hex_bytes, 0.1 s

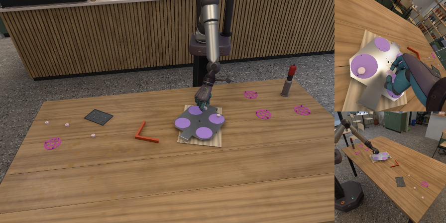R 174 815 1027, 0 100 0, -57 0 -82, 7, tips 18 31 107, 18 61 108, 7 45 65, -10 42 59, -22 41 53. Base. Camera 877, -3 62 78, 100 4 0

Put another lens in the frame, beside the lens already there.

8E17D28227FF800834F60800800800800800800800800800800800800800800800800800800
